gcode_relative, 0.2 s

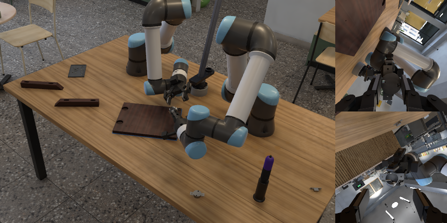R 369 120 948, 83 56 -10, -44 75 49, 69. L 457 184 945, -56 -82 -11, 35 -35 87, 32. Camera 1465 943 1866, -63 -50 -59, -64 77 4

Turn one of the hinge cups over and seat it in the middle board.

T1 G91 G1 X7.1 Y5.0 Z0.0 A-0.2 B-0.3 C0.3 S69.1
T2 G91 G1 X0.0 Y0.0 Z0.0 A0.0 B0.0 C0.0 S22.0
